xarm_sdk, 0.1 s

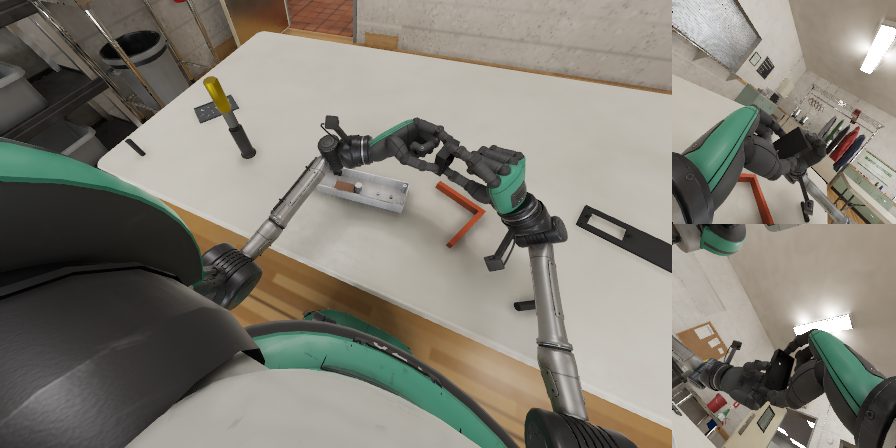R 468 -13 190, 33 94 0, -33 11 94, 42, tips 15 8 124, 15 86 125, 6 44 64, -10 41 57, -21 41 52. L 475 6 190, -34 -94 0, -88 32 -34, 19, tips 14 -23 124, 14 -70 125, 6 -45 63, -10 -43 56, -22 -42 51. Base. Head 26 54. Camera 124 32 501, 41 25 -88, 43 -90 -6
right.set_servo_cartesian([468.0, -12.6, 189.8, 89.8, 20.2, 160.5])
right.set_gripper_position(370)
right.move_thumb(14.7, 8.0, 124.4)
right.move_index(15.4, 85.9, 125.2)
right.move_middle(6.2, 43.7, 64.0)
right.move_ring(-9.8, 41.4, 57.4)
right.move_little(-21.5, 40.8, 52.2)
left.set_servo_cartesian([475.1, 6.0, 190.1, -89.4, -69.9, 159.6])
left.set_gripper_position(170)
left.move_thumb(13.8, -23.1, 124.2)
left.move_index(14.4, -69.8, 125.1)
left.move_middle(6.3, -44.8, 63.0)
left.move_ring(-10.1, -42.8, 56.0)
left.move_little(-21.9, -42.2, 51.3)
base.move(0.0, 0.0, 0.0)
head.move(25.6, 53.9)

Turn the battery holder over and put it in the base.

right.set_servo_cartesian([467.9, -12.7, 189.7, 89.8, 20.2, 160.5])
right.set_gripper_position(242)
right.move_thumb(16.7, 30.0, 122.4)
right.move_index(16.8, 65.8, 123.3)
right.move_middle(6.2, 44.1, 63.3)
right.move_ring(-10.8, 43.0, 55.6)
right.move_little(-21.5, 41.9, 50.9)
left.set_gripper_position(207)
left.move_thumb(13.7, -19.5, 124.5)
left.move_index(14.2, -73.2, 125.5)
left.move_ring(-10.6, -42.2, 56.7)
left.move_little(-21.5, -42.2, 51.3)
base.move(0.1, -0.2, 0.0)
